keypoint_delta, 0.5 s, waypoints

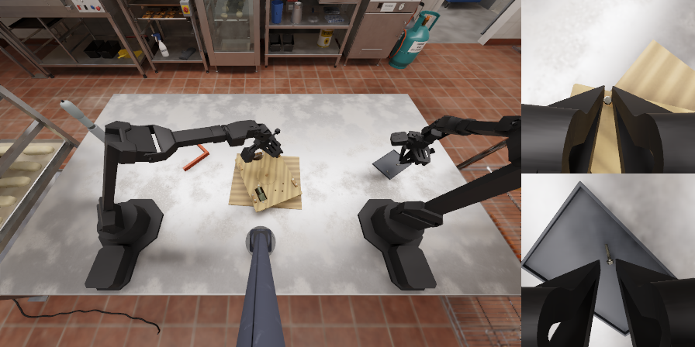R 604 618 420, 0 100 0, -20 0 -98, 13. L 68 587 463, 45 85 28, 54 -1 -84, 6. Head 0 60. Camera 1412, 0 87 50, 100 0 0

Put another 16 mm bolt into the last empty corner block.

R511501498495499501501499500 L499500499496501506503501495
